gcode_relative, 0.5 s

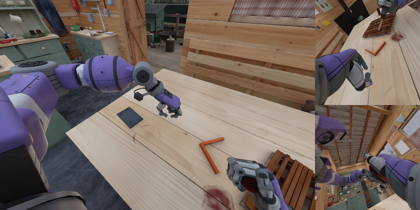R 299 -24 239, -28 96 -1, 63 19 75, 0, tips 66 95 79, 21 35 73, 5 36 72, -11 34 67. L 444 182 141, 0 1 -100, -45 89 1, 4, tips 18 -33 106, 18 -61 108, 6 -43 74, -10 -40 66. Base. Head 36 44. Camera 168 48 507, 59 42 -69, 58 -81 0

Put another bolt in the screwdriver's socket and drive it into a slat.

T1 G91 G1 X29.0 Y-83.2 Z40.9 A7.7 B22.5 C-0.1 S0.0
T2 G91 G1 X0.0 Y0.0 Z0.0 A0.0 B0.0 C0.0 S4.0
